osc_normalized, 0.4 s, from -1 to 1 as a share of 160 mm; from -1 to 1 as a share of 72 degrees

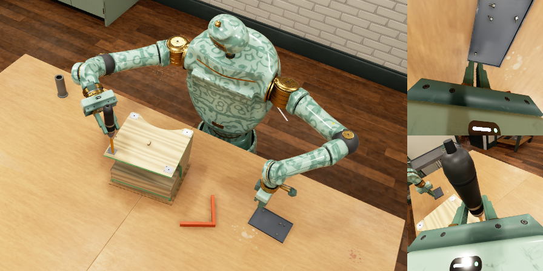R 670 -193 344, 45 77 -45, 87 -50 0, 31. L 489 337 51, 0 -4 -100, 100 -9 0, 7. Camera 1436 442 1442, -61 -24 -75, -45 89 8

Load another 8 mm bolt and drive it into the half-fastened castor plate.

[0.000, 0.000, 0.000, 0.000, 0.000, 0.000, 0.60, 0.001, 0.014, -0.105, 0.000, 0.002, 0.007, 0.84]
